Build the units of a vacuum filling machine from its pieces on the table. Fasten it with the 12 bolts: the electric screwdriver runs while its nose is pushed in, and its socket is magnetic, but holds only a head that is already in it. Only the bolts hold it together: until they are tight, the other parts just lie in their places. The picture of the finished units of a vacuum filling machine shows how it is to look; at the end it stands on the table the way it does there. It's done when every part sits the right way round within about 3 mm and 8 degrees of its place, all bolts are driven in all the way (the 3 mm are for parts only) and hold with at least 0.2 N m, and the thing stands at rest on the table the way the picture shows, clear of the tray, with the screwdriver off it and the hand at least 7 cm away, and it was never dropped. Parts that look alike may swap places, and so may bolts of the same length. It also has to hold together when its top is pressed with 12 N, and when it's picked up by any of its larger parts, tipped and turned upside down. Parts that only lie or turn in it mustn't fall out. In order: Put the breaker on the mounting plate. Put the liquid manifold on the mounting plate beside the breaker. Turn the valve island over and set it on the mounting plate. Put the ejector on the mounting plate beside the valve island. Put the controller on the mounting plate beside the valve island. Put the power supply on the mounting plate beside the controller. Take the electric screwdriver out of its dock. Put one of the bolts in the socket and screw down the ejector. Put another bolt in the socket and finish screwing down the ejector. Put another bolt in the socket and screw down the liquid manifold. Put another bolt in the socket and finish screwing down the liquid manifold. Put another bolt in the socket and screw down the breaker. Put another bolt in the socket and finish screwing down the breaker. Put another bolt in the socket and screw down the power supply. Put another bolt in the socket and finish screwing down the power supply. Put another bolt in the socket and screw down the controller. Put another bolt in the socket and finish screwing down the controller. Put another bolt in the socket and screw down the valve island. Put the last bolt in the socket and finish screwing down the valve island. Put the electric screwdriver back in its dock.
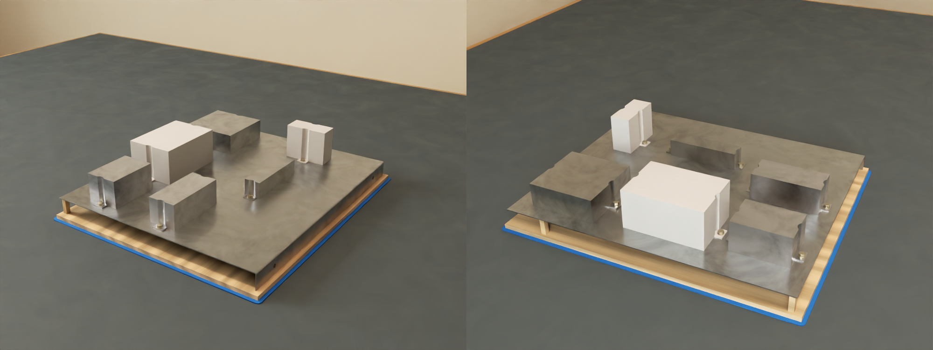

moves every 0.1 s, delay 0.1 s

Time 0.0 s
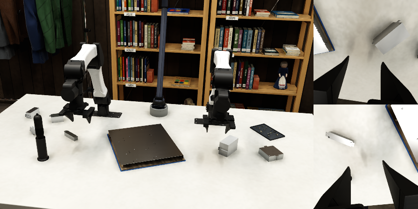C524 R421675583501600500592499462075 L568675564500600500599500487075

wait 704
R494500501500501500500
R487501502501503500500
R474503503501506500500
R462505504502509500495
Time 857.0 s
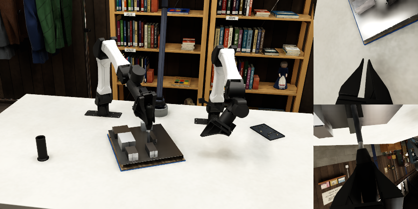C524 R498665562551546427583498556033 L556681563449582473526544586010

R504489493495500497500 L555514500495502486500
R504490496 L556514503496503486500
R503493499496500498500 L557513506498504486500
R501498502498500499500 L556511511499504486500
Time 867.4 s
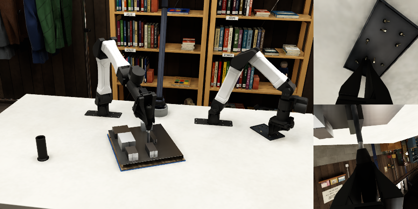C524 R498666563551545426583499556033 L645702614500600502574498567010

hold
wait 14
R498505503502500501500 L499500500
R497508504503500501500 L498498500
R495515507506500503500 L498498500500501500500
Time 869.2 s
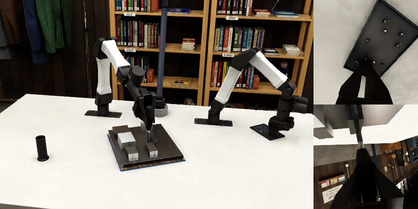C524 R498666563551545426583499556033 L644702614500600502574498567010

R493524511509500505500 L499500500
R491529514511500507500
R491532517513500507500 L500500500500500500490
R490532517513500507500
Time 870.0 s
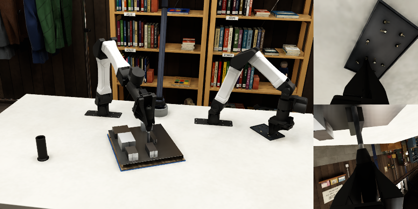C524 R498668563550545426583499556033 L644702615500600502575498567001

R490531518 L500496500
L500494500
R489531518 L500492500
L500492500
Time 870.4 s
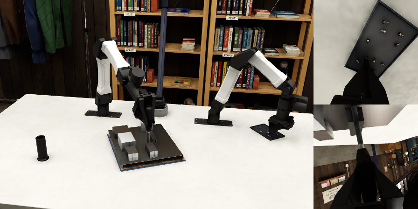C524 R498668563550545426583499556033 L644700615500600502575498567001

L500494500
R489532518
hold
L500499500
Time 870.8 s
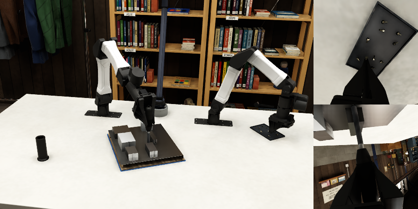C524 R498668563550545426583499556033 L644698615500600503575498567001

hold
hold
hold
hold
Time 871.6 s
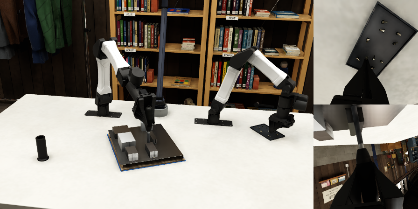C524 R498668563550545426583499556033 L644698615500600502575498567001

hold
hold
hold
hold
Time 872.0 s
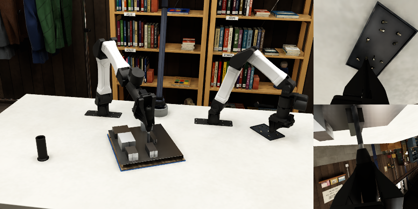C524 R498668563550545426583499556033 L644698615500600502575498567001

hold
hold
hold
hold
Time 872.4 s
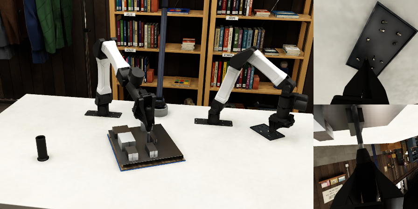C524 R498668563551545427583499557033 L644698615500600502575498567001

R489532518
hold
hold
R489532517
hold
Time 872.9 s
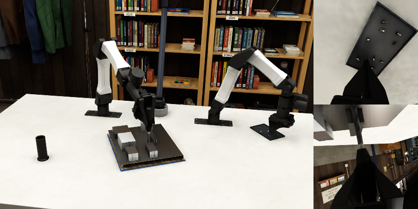C524 R498668563551545427582499557033 L644698615500600502575498567001

hold
hold
hold
hold
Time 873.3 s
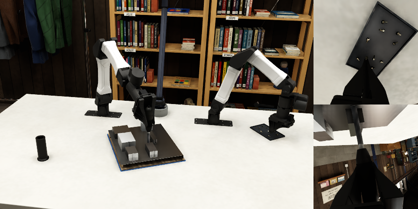C524 R498668563551545427582499557033 L644698614500600502575498567001

hold
hold
hold
hold
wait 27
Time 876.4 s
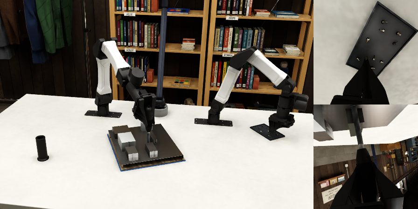C524 R498668563551545427582499557033 L644698614500600502575498567001

hold
hold
hold
hold
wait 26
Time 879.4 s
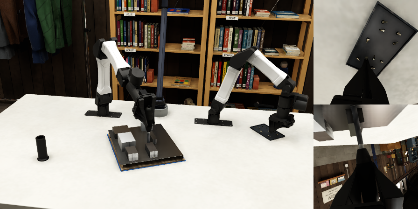C524 R498668563551545427582499557033 L644698614500600502575498567001

hold
hold
hold
hold
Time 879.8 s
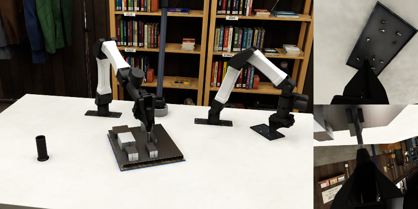C524 R498668563551545427582499557033 L644698614500600502575498567001

hold
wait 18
R489531517
R493522514510501506500 L500495500
R498509509506500503500 L499489499
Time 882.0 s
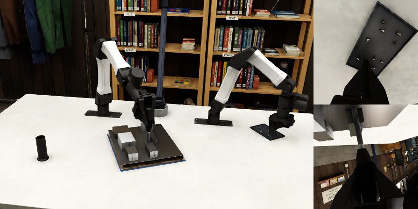C524 R498668563551545427582499557033 L644698614500600502575498567001

R500498502501500500500 L494484491499500501500
R503488496497500497500 L487481481498499503500
R504485495496500497500 L478485470496499505500
R504484495 L470492462495500507500
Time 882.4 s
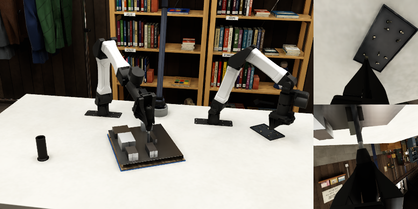C524 R498666563551544426582499557033 L640692608497600500574502567001

R503482495 L463497458494500508500
R504480496496500497500 L460499458495500508500
R504480496 L457499461496500509500
R503480496 L455498464497500510500
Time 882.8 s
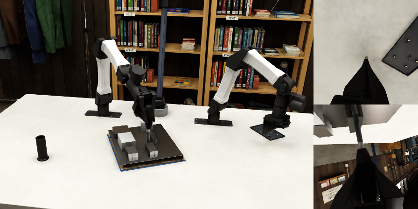C524 R498663563551544426583499556033 L626691592487599493574515566001

R503475498 L453498467498500510500
R503468499 L453497470498500510500
R506460501492497494500 L451496473499500511500
R510456502488493490500 L448495475500500511500
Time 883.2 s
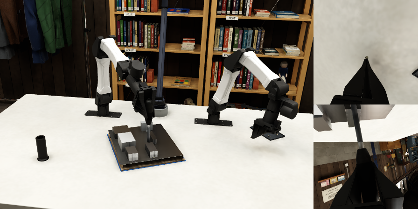C524 R499656564552543426582498557033 L608690580474596490571526565001

R512456505485490488500 L447494478502500511500
R514457508484488487500 L447493482503500511500
R513459511484487487500 L447493485503500511500
R512460514484487488500 L445492488504500511500
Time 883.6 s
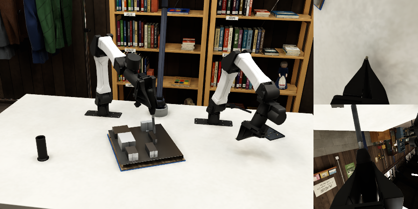C524 R502645568567526430573496569033 L589688573460591492567535566001

R511463517483487489500 L443491492505500512500
R509466520483486489500 L442490495506501511500
R507470523483485490500 L441490499507501511500
R506473526484485491500 L442490502509501510500
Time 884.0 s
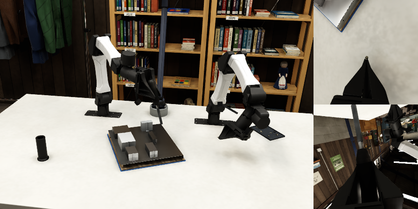C524 R505637576580508441559500581033 L567685570447585498562540568001

R505479528484485492500 L442489505510501510500
R505484529484485493500 L443487508510502510500
R505490525486487494500 L444487512511502509500
R507494519488490495500 L445487515512502509500
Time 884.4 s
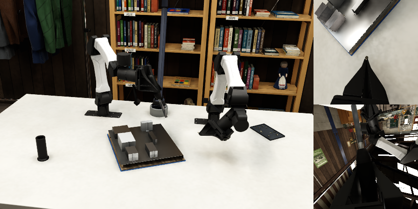C524 R507636587590496457543507590033 L546680572437577510559539571001

R506494510 L446487517513502508500
R503492502 L449486518513503507500
R502490499 L457488517512503505500
L465490514510502504500
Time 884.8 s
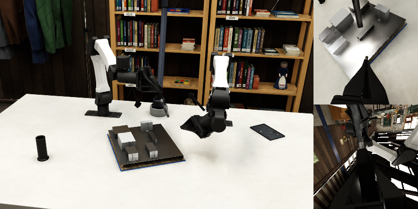C524 R508638589592494461540509591033 L527675578431568523558533575001

L476493510507501503500
L486495507504501502500
L493496504
L496496502
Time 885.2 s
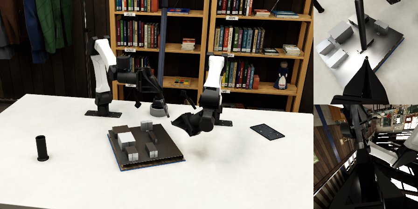C524 R508638589592494461540509591033 L521673581429565529558530576001

L497496501
L497496501
L498497501
hold
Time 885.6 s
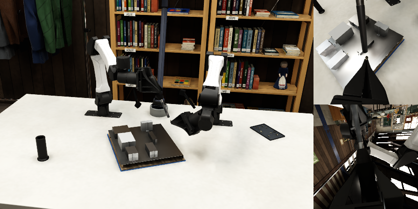C524 R508638589592494461540509591033 L520672581429565529558530576001

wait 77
L499498500
L499497500501499499500
L499496501
L499496502501499498500
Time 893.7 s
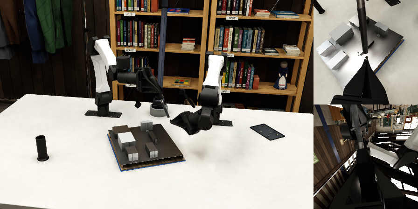C524 R508638589592494461540509591033 L520672581430565529558529576001

L498496502
L498496502
L499497501500500499500
L500498501
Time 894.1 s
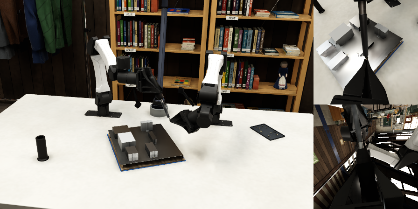C524 R508638589592494461540509591033 L519670582430566529558528577001

R500488499 L500497501
R500489499 L499497501501500500500
R501490499495500498500 L498497501501500501500
R501491499496500498500 L498497501
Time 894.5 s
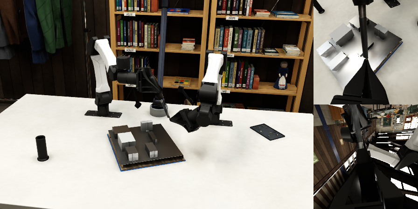C524 R508638589592493461540510591033 L519669582431566529558528577001

R500492499497500498500 L497497500502499501500
R500493499 L497496499502499502500
R501494499497500499500 L497496500
L496495500
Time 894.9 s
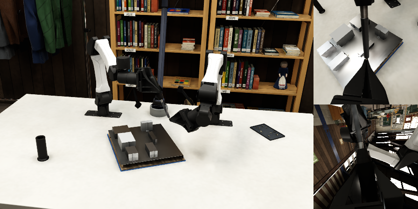C524 R508638589592493461539509591033 L519669582430566529558528577001

R500495499498500499500 L496495500
L496495500504498501500
L498494500509495499500
R500496500499500499500 L498494501514492497500
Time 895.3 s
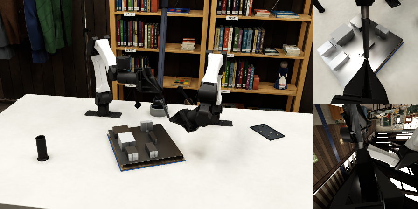C524 R508638589592494461540510591033 L518669581431566529557524579001

R500497500 L499494502515491497500
L498493503514491497500
R501498500 L498493504513492498500
R500498500500501499500 L498492504510493499500
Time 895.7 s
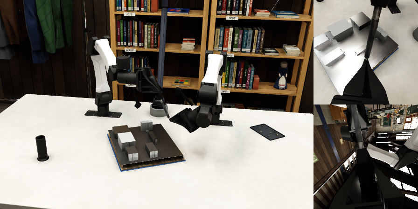C524 R508638589592493461540510591033 L519669582433567533549507587001

R500498500503505498500 L497492504506493502500
R499499500505509497500 L497492502502493505500
R499499499506511496500 L496492502500493506500
R499499498506511496500 L496492501498493507500
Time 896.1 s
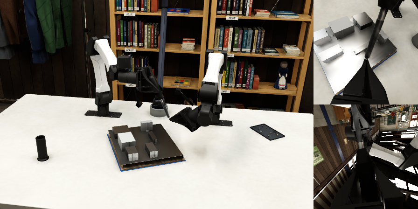C524 R508638589588493452548504588033 L519669582431566529542505591001

R500499498505511496500 L497492501498493507500
R500500499505511496500 L497492501498493507500
R500500499505511496500 L497492501499493506500
R500500499506511496500 L496492501499493506500
